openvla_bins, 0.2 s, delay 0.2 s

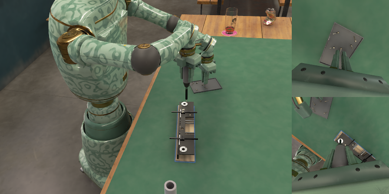R 175 -83 1174, 8 78 62, 69 40 -60, 33. L 300 -83 1398, 8 78 62, -37 -55 75, 9. Base. Camera 856, -9 -78 -62

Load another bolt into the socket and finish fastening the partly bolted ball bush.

128 130 129 128 128 128 2 128 128 128 128 128 128 22 128 128 128
